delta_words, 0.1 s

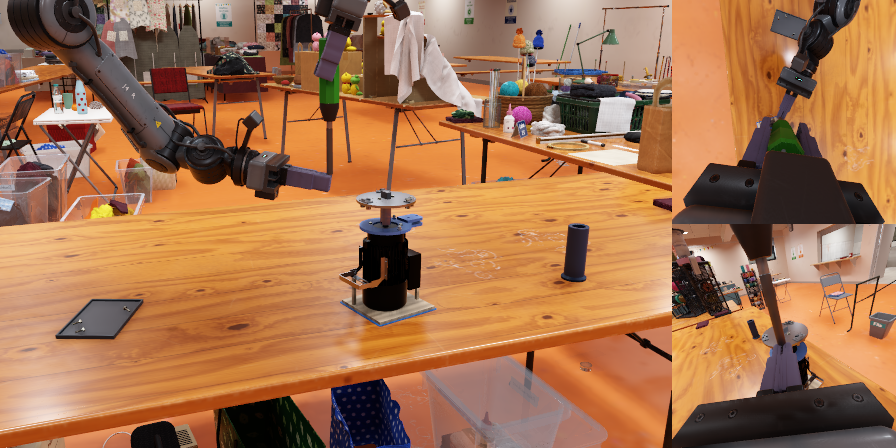R -23 251 1086, 97 16 -16, -16 0 -99, 1. L -19 66 1084, -35 94 -4, -8 1 100, 37. Base. Camera 1236, 0 29 96, 100 1 0

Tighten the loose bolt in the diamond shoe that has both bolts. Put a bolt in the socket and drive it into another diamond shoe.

R up 2 tipaway 0 close 1 L down 3 tipaway 0 close 37 B500500500
